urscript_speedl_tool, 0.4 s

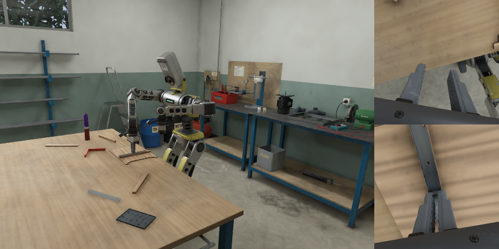R -368 670 1788, 0 100 0, -59 0 81, 7. L -147 536 1617, 0 100 0, -11 0 99, 34. Base. Camera 708, 1 25 97, 100 -3 0

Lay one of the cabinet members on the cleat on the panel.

speedl(in_tool([0.000, 0.000, 0.010, 0.00, 0.00, 0.00]), a=5) # right
rq_move(246) # right
speedl(in_tool([0.000, 0.000, 0.000, 0.00, 0.00, 0.00]), a=5) # left
rq_move(176) # left
set_base([0.000, 0.000, 0.000])
